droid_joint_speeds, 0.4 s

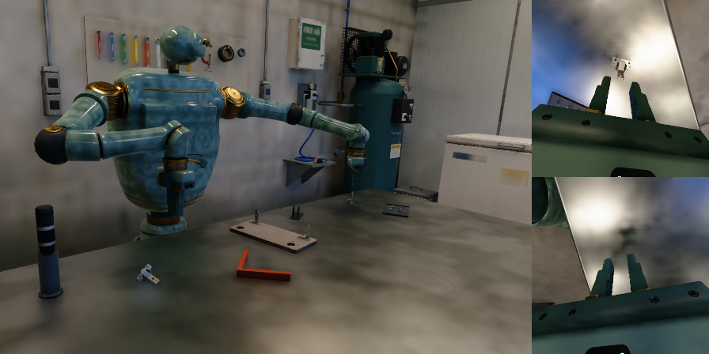R joints 75 44 -78 125 111 -117 18, 392 -165 109, 0 -1 -100, 99 16 0, 22. L joints 56 81 -58 63 117 -91 54, 398 668 83, 0 0 -100, -73 69 0, 30. Torso joints 280. Base. Camera 1355 -698 447, -72 66 -21, 66 75 4

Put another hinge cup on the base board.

[0.00, 0.00, 0.00, 0.00, 0.00, 0.00, 0.00, 0.80, -0.11, -0.08, -0.03, -0.10, -0.05, 0.19, -0.11, 0.72, 0.000, 0.000, 0.000, 0.000]
